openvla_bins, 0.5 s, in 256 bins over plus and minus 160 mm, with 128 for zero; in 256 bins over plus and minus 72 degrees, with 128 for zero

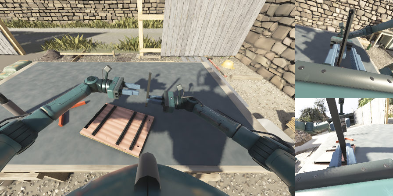R 8 5 548, -99 -12 1, 9 -68 73, 13. L -48 -38 515, 99 12 -1, -9 67 -73, 34. Base. Head 0 43. Camera 502, 0 -73 -68

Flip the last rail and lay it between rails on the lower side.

128 128 128 128 128 128 1 152 131 128 128 128 128 79 128 128 128 128 128
